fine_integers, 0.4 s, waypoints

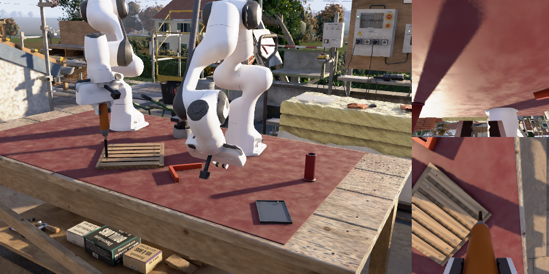R 548 27 996, 1 8 -100, 98 -17 -1, 34. L 469 506 852, -59 -5 -81, 6 -100 2, 16. Camera 1626 1195 1341, -80 -52 -28, -55 84 1
54834,2701,99576,-23649,-19831,-874,3423,46949,50644,85249,29491,764,-9656,1569

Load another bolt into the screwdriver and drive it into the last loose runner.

54825,2646,99336,-23656,-19839,-870,2479,47228,59261,84080,30859,-5977,-5737,1569
